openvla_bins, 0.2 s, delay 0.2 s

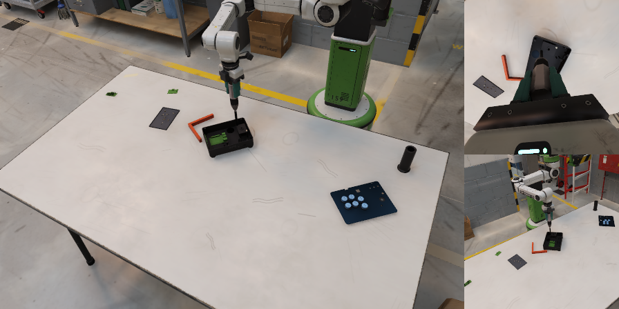R 5 -256 1480, 8 69 72, 68 49 -55, 33. Base. Camera 1897, -9 -68 -73

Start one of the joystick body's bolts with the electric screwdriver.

128 128 129 128 128 128 0 128 128 128
